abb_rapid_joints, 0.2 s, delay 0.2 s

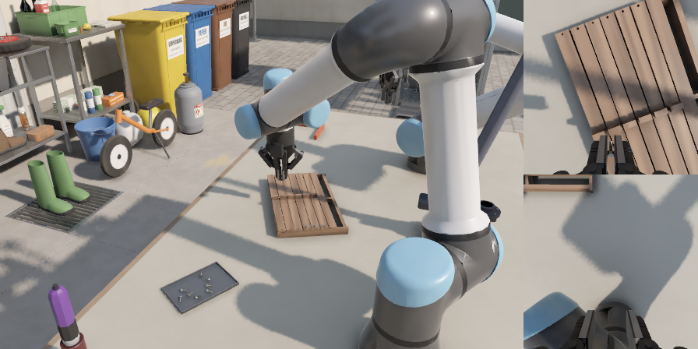R joints -18 -56 131 75 90 -44, 219 -331 1023, -1 0 -100, 45 -89 0, 30. L joints 31 15 111 130 84 128, 447 1 873, 1 -13 -99, -99 -11 0, 6. Camera 72 1046 1454, 34 -82 -47, -93 -38 -2
T_ROB_R: MoveAbsJ [-17.8,-56.2,130.9,74.7,90.2,-44.3], vmax, fine, tool0;
T_ROB_R: g_MoveTo 30.0;
T_ROB_L: MoveAbsJ [31.1,15.3,110.6,130.3,84.1,127.5], vmax, fine, tool0;
T_ROB_L: g_MoveTo 6.3;

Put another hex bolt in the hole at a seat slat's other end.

T_ROB_R: MoveAbsJ [-18.0,-56.2,130.9,74.6,90.1,-44.5], vmax, fine, tool0;
T_ROB_L: MoveAbsJ [42.0,27.0,90.2,112.2,93.0,148.8], vmax, fine, tool0;
T_ROB_L: g_MoveTo 5.5;
